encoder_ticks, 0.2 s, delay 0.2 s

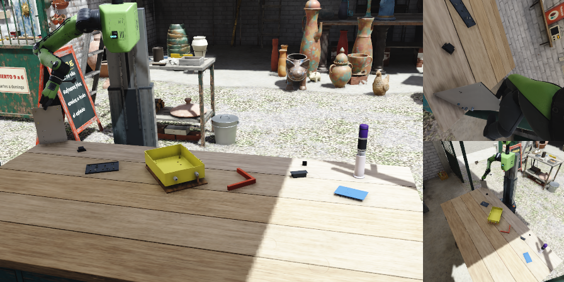R joints -41 57 138 -76 35, 280 -380 954, -12 -49 -86, 99 -1 -14, 22, tips 17 21 106, 17 73 107, 6 43 74, -10 40 66. Torso joints 821. Base. Camera 2460 430 1590, -93 2 -37, 3 100 -3
1587,2696,3614,1178,2449,22,17,21,106,17,73,107,6,43,74,-10,40,66,821,0,0,2048

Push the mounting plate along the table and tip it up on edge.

1571,2713,3614,1185,2470,15,17,26,106,17,68,107,6,43,74,-10,40,66,821,0,0,2048
